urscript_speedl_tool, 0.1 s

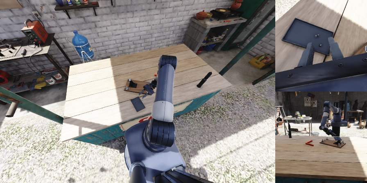R 39 776 481, -71 55 -43, -70 -48 53, 36. Base. Camera 1604, 0 82 57, 100 0 0

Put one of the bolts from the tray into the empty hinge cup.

speedl(in_tool([0.001, -0.004, 0.000, -0.33, -0.04, 0.67]), a=5)
rq_move(171)
set_base([0.000, 0.000, 0.00])
